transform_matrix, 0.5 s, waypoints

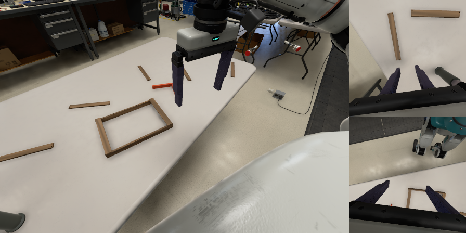R 383 -263 283, 0 -1 -100, 1 100 -1, 128. L 493 514 108, 1 0 -100, 0 -100 0, 52. Base. Head -30 48. Camera 138 -39 539, 58 -34 -74, -50 -87 0
right matrix: -1.000 0.006 -0.001 0.383 0.006 1.000 -0.005 -0.263 0.001 -0.005 -1.000 0.283; gripper: 0.128
left matrix: 1.000 -0.004 0.007 0.493 -0.004 -1.000 0.004 0.514 0.007 -0.004 -1.000 0.108; gripper: 0.052
base: 0.000 0.000 0.000
head: -0.525 0.837

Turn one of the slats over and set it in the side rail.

right matrix: -1.000 0.006 -0.002 0.384 0.006 1.000 -0.002 -0.262 0.002 -0.002 -1.000 0.283
left matrix: 1.000 -0.005 0.001 0.492 -0.005 -1.000 0.004 0.516 0.001 -0.004 -1.000 0.108
base: 0.060 0.000 0.001
